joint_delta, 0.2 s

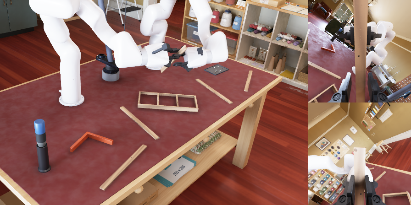R joints 71 -22 -51 147 118 47 -106, 474 -49 321, 43 90 0, 64 -30 -71, 20. L joints 11 22 -3 115 77 102 -94, 443 22 260, -43 -90 -1, -64 30 71, 34. Camera 1329 -1255 915, -53 68 -51, 76 65 8

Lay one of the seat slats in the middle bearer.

R500500500500500500500496 L501498501503502497501501
